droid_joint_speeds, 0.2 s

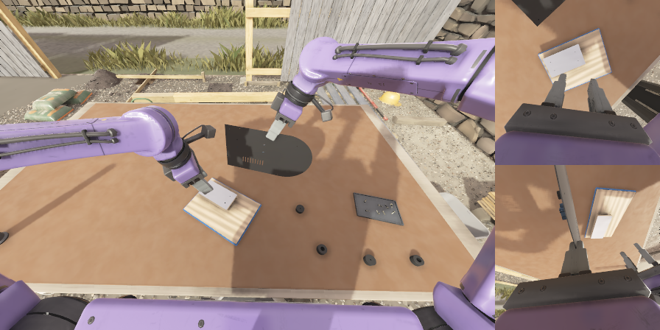R joints 143 21 42 88 1 -76 -21, 525 -63 247, -1 37 -93, -96 24 11, 1. L joints 147 53 51 131 -39 -74 -158, 389 129 187, 12 -24 -96, -89 -46 1, 42. Torso joints 630. Base. Camera 128 2 581, 64 1 -77, 2 -100 0

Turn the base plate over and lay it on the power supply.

[0.08, -0.04, -0.18, 0.02, 0.16, 0.13, 0.50, 1.00, -0.01, 0.00, 0.00, -0.01, 0.00, 0.00, -0.01, 0.55, 0.000, 0.000, 0.000, 0.00]
